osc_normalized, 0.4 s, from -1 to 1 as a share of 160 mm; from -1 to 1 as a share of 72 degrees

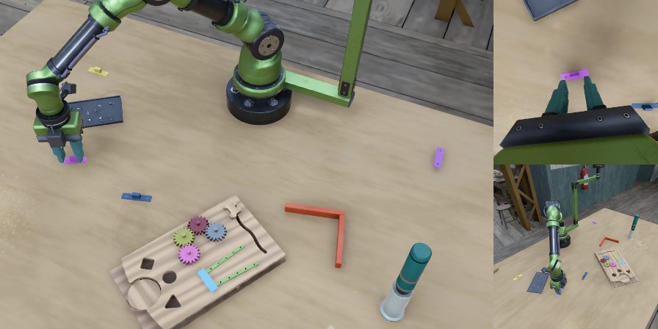R 378 -316 33, 0 0 -100, -46 89 0, 32. Camera 936 397 993, -57 -26 -78, -42 91 0

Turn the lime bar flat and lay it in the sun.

[-0.014, -0.006, -0.096, 0.000, 0.000, 0.000, 0.32]
